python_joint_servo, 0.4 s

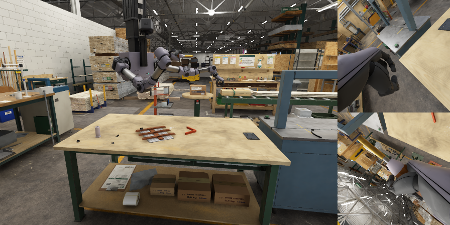R joints 56 -5 78 -90 95 -48, 523 28 1473, -14 80 59, -5 59 -81, 0, tips 35 63 104, 21 37 68, 5 36 68, -11 32 64, -25 30 61. L joints 47 64 36 54 -67 -26, 423 842 1110, 0 0 -100, -92 -39 0, 2, tips 16 -34 109, 22 -59 110, 5 -43 74, -11 -40 66, -27 -38 59. Torso joints 550. Base. Camera 1512 -1095 1384, -68 69 -26, 71 70 0
right.servo_j([0.980, -0.086, 1.359, -1.567, 1.663, -0.841])
right.gripper.move(0.000)
right.move_thumb(0.035, 0.063, 0.104)
right.move_index(0.021, 0.037, 0.068)
right.move_middle(0.005, 0.036, 0.068)
right.move_ring(-0.011, 0.032, 0.064)
right.move_little(-0.025, 0.030, 0.061)
left.servo_j([0.821, 1.110, 0.624, 0.942, -1.167, -0.459])
left.gripper.move(0.002)
left.move_thumb(0.016, -0.034, 0.109)
left.move_index(0.022, -0.059, 0.110)
left.move_middle(0.005, -0.043, 0.074)
left.move_ring(-0.011, -0.040, 0.066)
left.move_little(-0.027, -0.038, 0.059)
torso.move(0.550)
base.move(0.000, 0.000, 0.000)

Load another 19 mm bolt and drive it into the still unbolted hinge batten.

right.servo_j([0.991, -0.086, 1.344, -1.566, 1.672, -0.850])
right.move_thumb(0.034, 0.065, 0.102)
right.move_index(0.021, 0.044, 0.056)
right.move_middle(0.006, 0.046, 0.058)
right.move_ring(-0.010, 0.042, 0.053)
right.move_little(-0.026, 0.039, 0.047)
left.servo_j([0.812, 1.110, 0.633, 0.946, -1.167, -0.453])
left.move_little(-0.027, -0.037, 0.059)
base.move(0.083, 0.014, -0.208)
